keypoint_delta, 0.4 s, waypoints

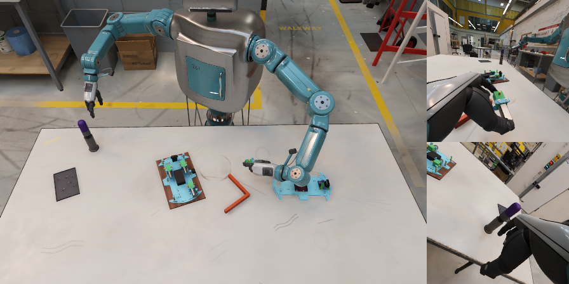R -564 1020 1053, 0 100 -1, -19 -1 -98, 50, tips 15 3 124, 15 91 125, 6 43 74. L 161 1050 756, -22 64 74, 97 12 19, 44, tips 15 -6 124, 15 -86 126, 7 -45 63. Base. Camera 1148, -1 77 64, 100 1 0

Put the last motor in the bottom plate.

R501500500500500504498499495t500500500i500500500m500500500 L500500500486499497516502503t501484499i502516499m500500500 B541428501
